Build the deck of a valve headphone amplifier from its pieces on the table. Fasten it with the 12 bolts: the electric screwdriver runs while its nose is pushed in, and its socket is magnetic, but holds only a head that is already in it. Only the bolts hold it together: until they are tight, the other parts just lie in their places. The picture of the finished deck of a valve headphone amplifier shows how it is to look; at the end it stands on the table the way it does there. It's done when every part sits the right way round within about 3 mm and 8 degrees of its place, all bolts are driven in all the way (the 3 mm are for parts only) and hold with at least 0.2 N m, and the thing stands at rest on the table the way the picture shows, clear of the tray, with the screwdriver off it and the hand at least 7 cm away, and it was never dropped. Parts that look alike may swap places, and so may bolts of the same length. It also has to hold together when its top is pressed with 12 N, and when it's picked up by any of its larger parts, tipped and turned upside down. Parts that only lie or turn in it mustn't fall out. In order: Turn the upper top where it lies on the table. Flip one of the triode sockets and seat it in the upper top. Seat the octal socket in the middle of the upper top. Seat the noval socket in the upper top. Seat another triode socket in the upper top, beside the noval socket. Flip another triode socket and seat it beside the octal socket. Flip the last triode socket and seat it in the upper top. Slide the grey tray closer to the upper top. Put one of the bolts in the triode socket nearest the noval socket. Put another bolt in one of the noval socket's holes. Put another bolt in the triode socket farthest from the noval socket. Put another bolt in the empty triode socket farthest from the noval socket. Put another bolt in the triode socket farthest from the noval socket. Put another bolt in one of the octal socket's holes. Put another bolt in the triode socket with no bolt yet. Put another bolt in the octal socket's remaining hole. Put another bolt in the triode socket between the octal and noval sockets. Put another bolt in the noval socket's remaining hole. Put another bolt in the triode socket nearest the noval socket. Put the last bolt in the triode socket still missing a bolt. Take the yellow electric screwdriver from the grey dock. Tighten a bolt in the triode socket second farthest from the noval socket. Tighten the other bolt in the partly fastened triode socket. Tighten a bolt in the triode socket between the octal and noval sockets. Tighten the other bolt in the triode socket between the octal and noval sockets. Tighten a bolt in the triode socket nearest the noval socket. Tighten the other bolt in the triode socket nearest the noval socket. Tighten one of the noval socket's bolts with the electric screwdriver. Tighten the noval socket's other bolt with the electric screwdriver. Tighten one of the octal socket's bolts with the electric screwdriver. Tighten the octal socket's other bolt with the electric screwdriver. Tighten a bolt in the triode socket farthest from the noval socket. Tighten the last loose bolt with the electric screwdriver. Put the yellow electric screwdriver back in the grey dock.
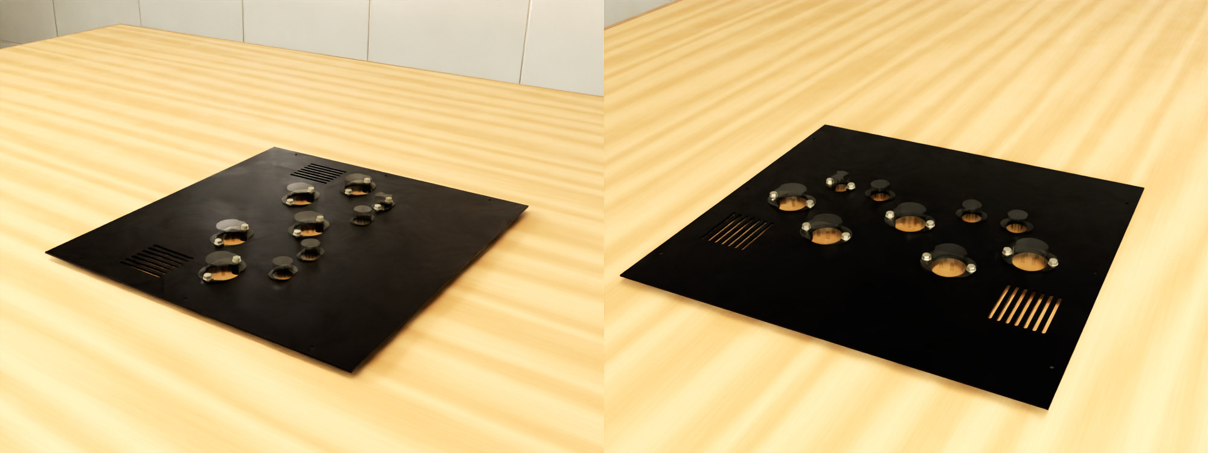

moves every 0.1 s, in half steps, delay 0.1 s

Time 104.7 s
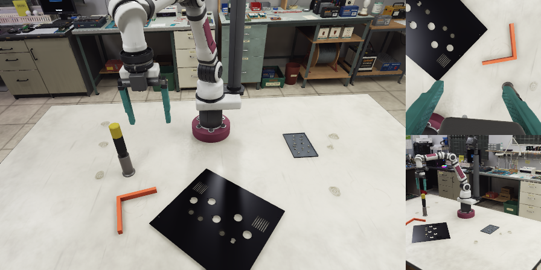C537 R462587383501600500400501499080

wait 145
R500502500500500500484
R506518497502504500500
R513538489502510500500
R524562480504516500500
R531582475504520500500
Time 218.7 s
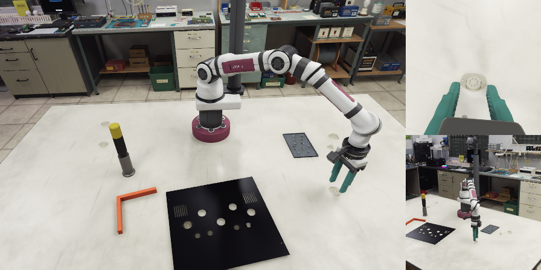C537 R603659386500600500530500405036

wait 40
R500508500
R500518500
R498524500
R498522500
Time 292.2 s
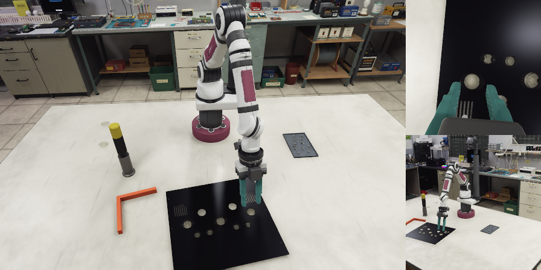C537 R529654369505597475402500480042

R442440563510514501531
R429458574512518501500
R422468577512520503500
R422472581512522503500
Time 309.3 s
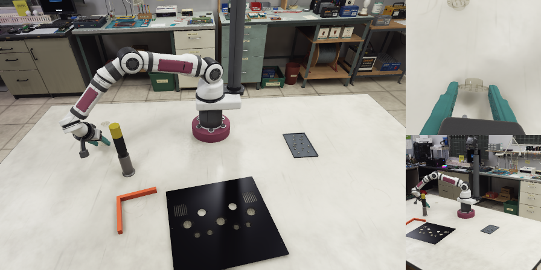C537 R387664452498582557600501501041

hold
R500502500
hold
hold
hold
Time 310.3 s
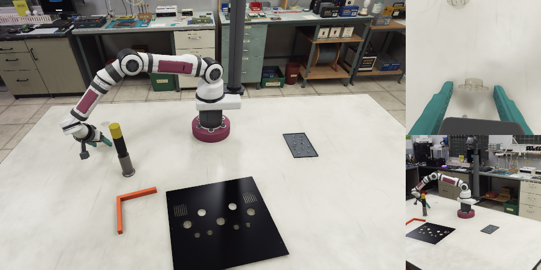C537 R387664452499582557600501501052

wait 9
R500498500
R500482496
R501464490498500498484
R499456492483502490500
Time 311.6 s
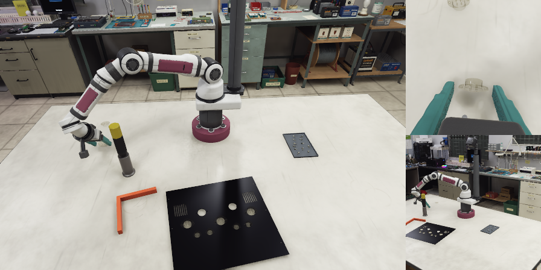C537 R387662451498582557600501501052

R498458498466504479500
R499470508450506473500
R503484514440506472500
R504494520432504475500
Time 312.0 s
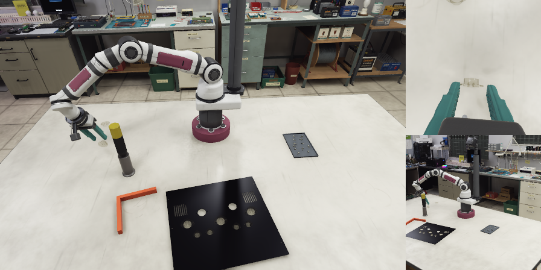C537 R387655451512593534599487500036

R504498520429502481500
R502500520429502489500
R500502520428504497500
R500504520427506505500
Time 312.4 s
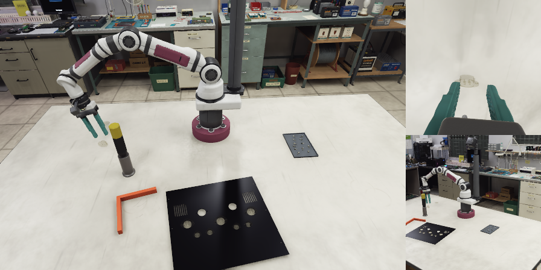C537 R387654455523596486597478508036

R498506518429510511500
R498510518434514518500
R501514514440518520500
R501522506456516518500
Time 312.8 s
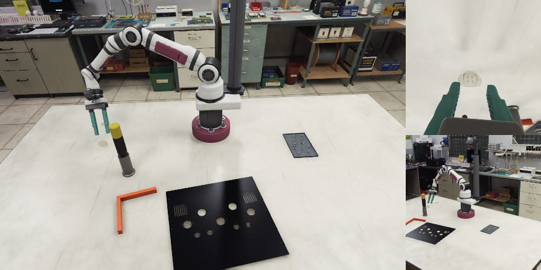C537 R387655459511580441599492508036

R500528496475512512500
R501524494489506505500
hold
hold
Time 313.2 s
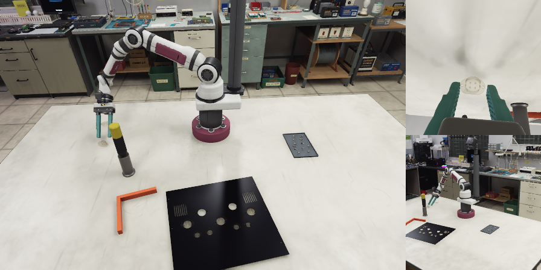C537 R387660459501569428600500501036

R500500500500500500500
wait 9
R500502496
R499508488
R500514482
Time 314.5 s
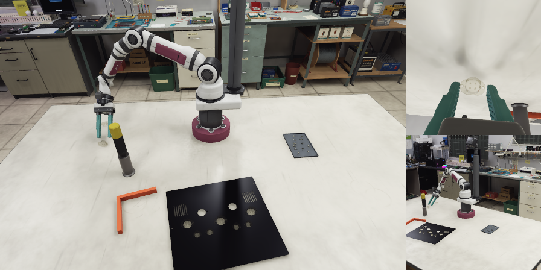C537 R387660459501569428600500501036

R500518482
R500516484500502500500
R501510488
R501506492
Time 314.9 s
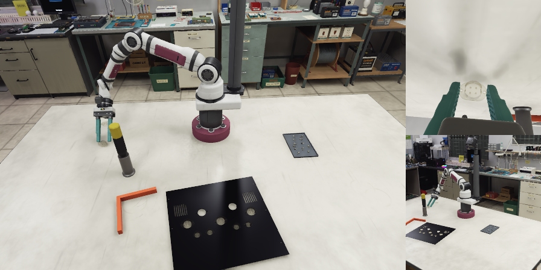C537 R387663455501569428600500501036

R500504496
R500504498
hold
hold
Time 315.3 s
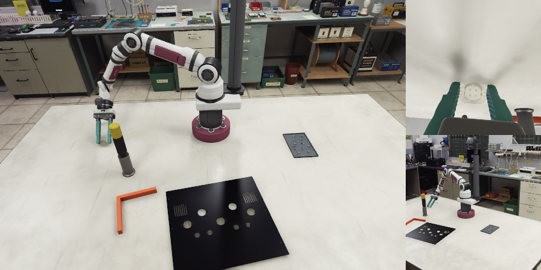C537 R387664454500569428600500500036

R500500500500500500464
hold
hold
hold
hold
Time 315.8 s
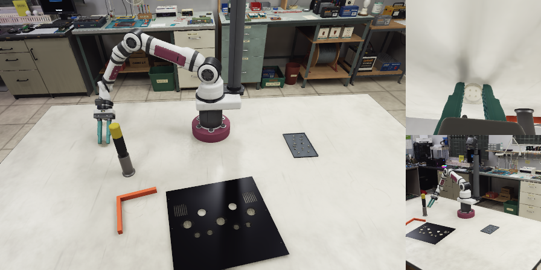C537 R387664454500569428600500500023

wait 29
R500496500
R500480498
R502460496502498500500
R511436493506492503500
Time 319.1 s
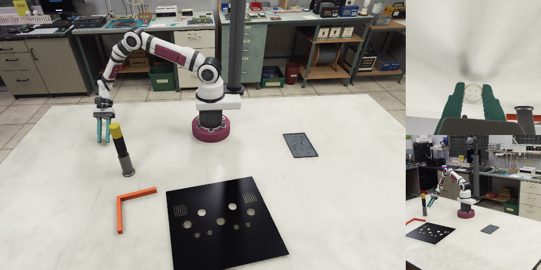C537 R387662454500570428600500500023

R521422486512486505500
R542426476523470512500
R562444466534456519500
R570458456538448526500
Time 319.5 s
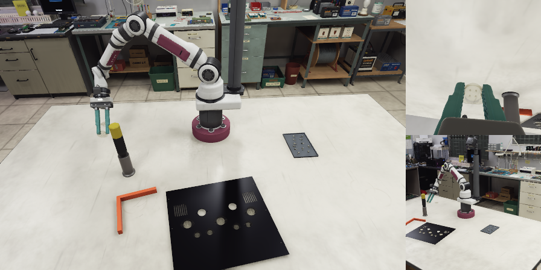C537 R393648450504578438599507515023

R573466455538446528500
R572470457534444527500
R570474458530442527500
R568478458527440529500
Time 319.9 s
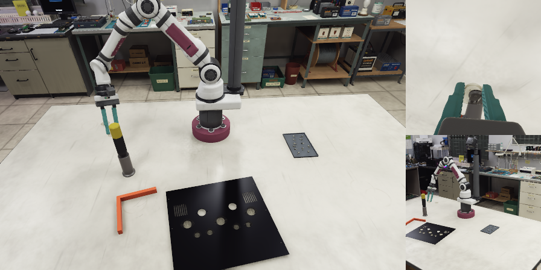C537 R408641442505592462584517552023

R566480458523440530500
R566482458519438530500
R564484458517438530500
R564488456515436530500
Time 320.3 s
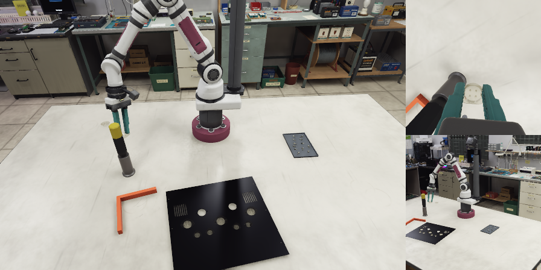C537 R422637434496598478550521584023

R563490452511436529500
R565492450507434527500
R565494450505434527500
R565498446504434526500
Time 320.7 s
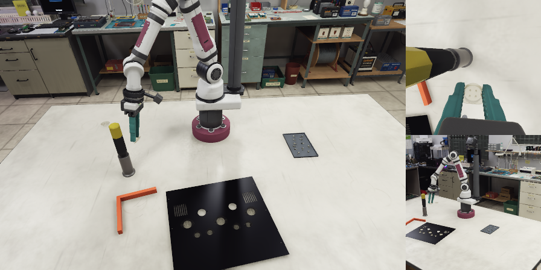C537 R434635424484597482504519598023

R564502440502434524500
R566504438500432522500
R568506438498432522500
R571510434496432520500
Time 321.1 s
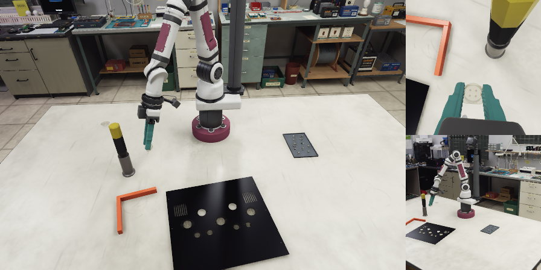C537 R447636413476594475457513589023

R573512429494432518500
R573516425492434517500
R576518423491434515500
R582520419489436513500
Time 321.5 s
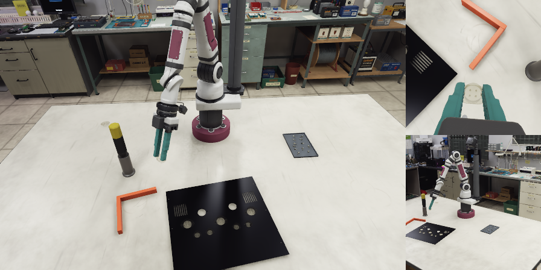C537 R459638400478590461420507560023

R588522418485436509500
R588524418483438506500
R584526420484440504500
R580532423482444504500
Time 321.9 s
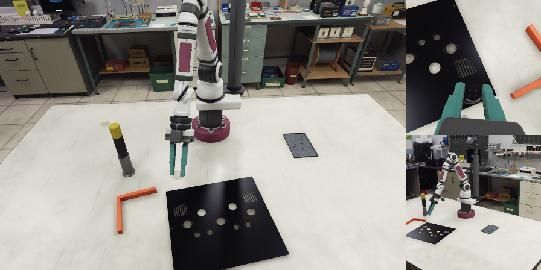C537 R475642383491584447402503521023

R573538427482448502500
R562544436482456500500
R551550449484466498500
R533554469488478499500
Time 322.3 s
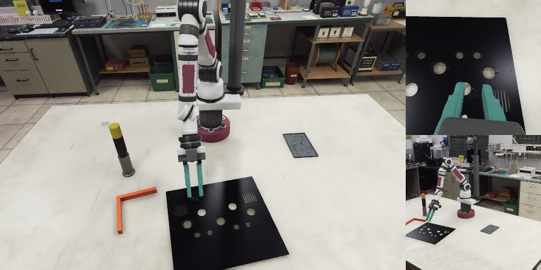C537 R489650369509578438401501488023

R515552489
R502536498
R500516502500500502500
R500504500
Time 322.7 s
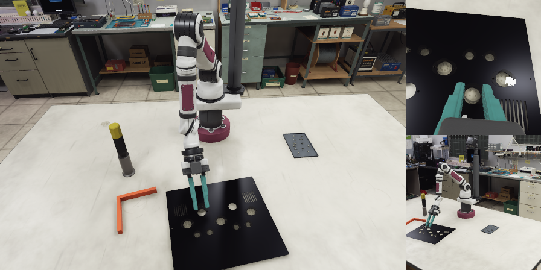C537 R492659367513575436402501481023

hold
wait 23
R500502500
R500508500
R500512498
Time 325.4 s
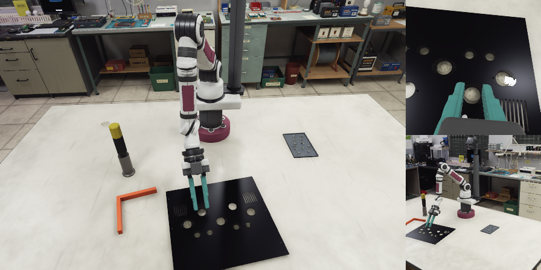C537 R492659367513575436402500481023

R500512498
R500510498
R500508500
R500506498
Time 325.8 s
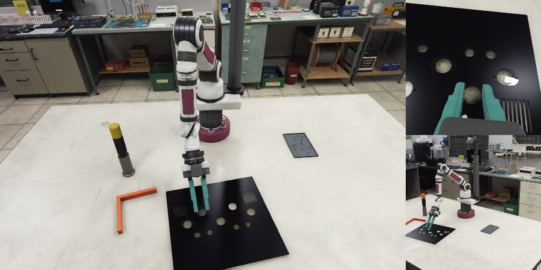C537 R492661366513575436402500481023

R502504496498500500500
R502502496494500497500
R502502496492500497500
R502502498492500497500
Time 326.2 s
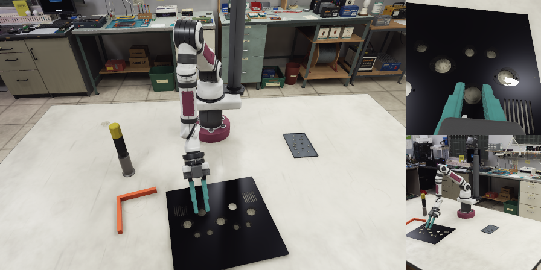C537 R492662366513574434402500481023

R500502498494500499500
R498502498
R498502498498498500500
R500502498496500500500
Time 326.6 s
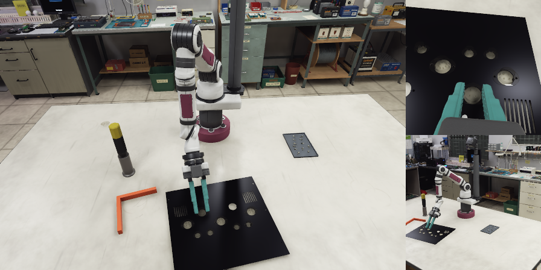C537 R492662366514571431402500481023

R502502498490500497500
R502504500488500497500
R502502500492500499500
hold
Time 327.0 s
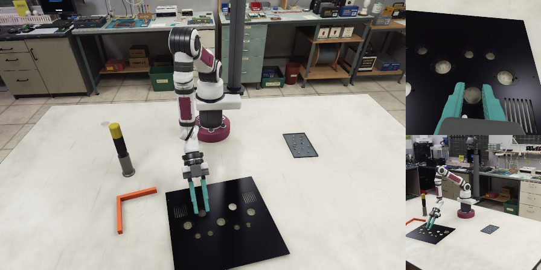C537 R492662366515567427402501480023

R502502500500500500500
hold
hold
hold
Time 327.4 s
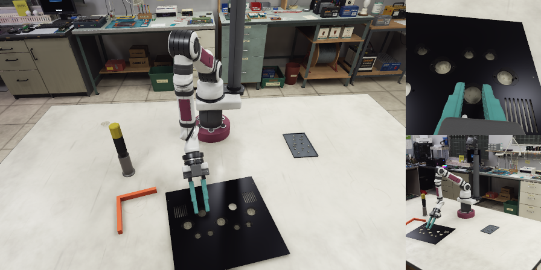C537 R492662366515566426402500481023

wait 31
R500502500502498500515
R500502500502498500510
R500500500500500500500
hold
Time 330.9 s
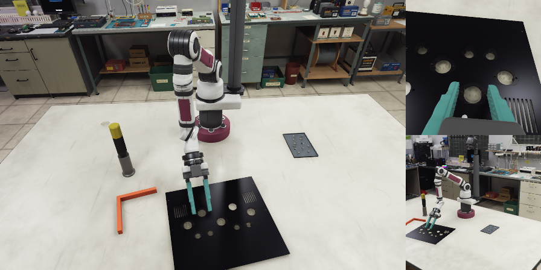C537 R492663366515566427402500480038

hold
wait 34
R500498500
R498486502
R497466508500500498540
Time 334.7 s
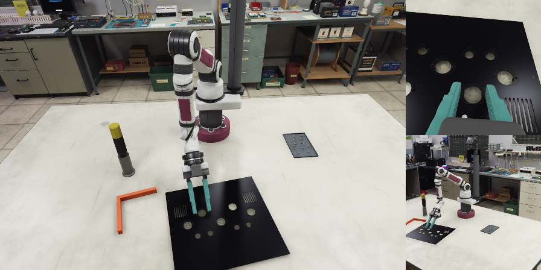C537 R492662366515566426402500480033

R493440513502502498540
R488416517502504500540
R468408523502510502534
R445414529502518504500
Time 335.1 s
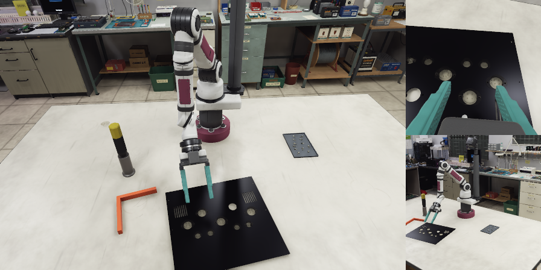C537 R490649369514567427402501483067

R427424531501524506500
R419430530501528508500
R413436532499532508500
R408440533499534508500
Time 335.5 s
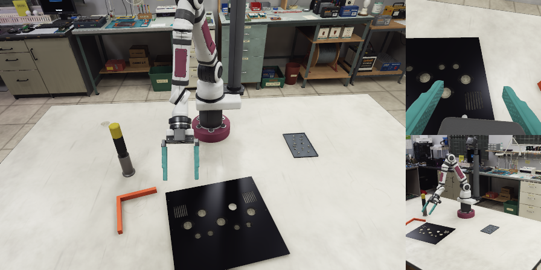C537 R476633375498567426400497499080

R406442535499534508500
R406444535499536508500
R406444537499536508500
R406442539499536508500
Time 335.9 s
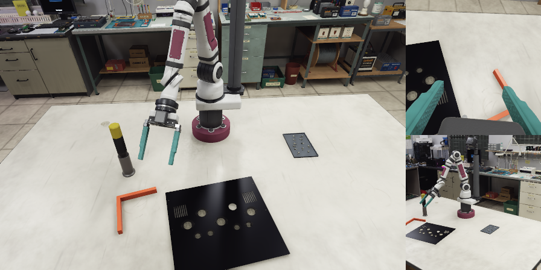C537 R457622383478566428403493523080

R402442539497536506500
R400446537497536506500
R398446538497538506500
R396446538500536504500
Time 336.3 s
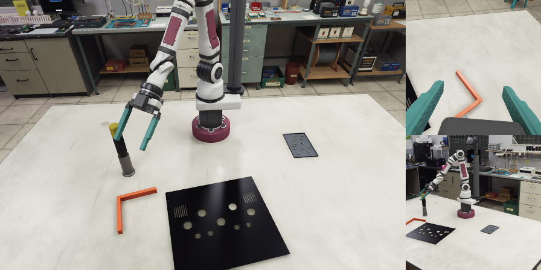C537 R438611390460564435411490545080

R398446542500536502500
R397446546500538502500
R400452555500540500500
R404460563500540496500
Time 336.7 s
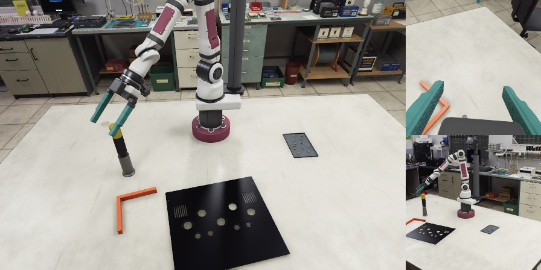C537 R419601398445563446425490565080

R408470576503540490500
R414480584503542488500
R421496593506542484500
R428512602506544480500
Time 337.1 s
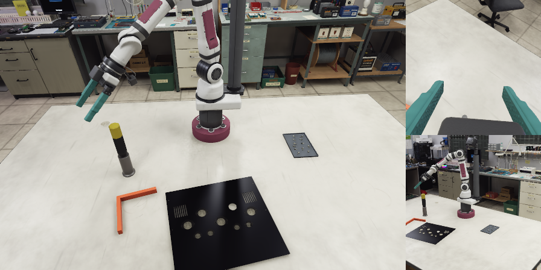C537 R402597412437569463445494583080

R440524605506544476500
R452534608506542476500
R462544607506542474500
R468550607507542473500
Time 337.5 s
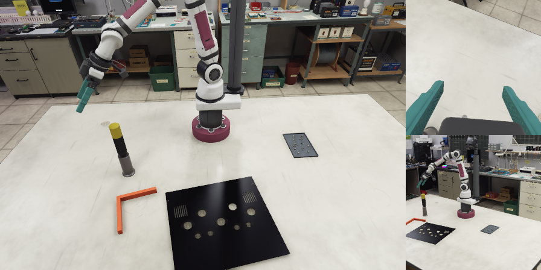C537 R391602433442580483470498595080

R470550606505540472500
R474550604503540472500
R476550602502540474500
R478552600502542474500
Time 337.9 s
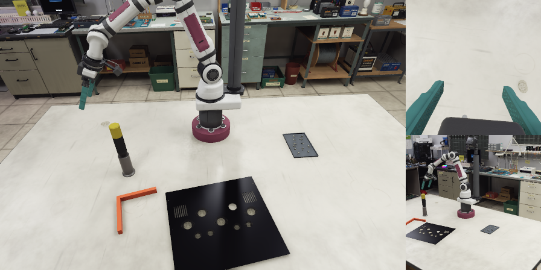C537 R386612454457590498496500600080

R479556598498542474500
R477558594496540476500
R477562592496538478500
R477566592496538482500
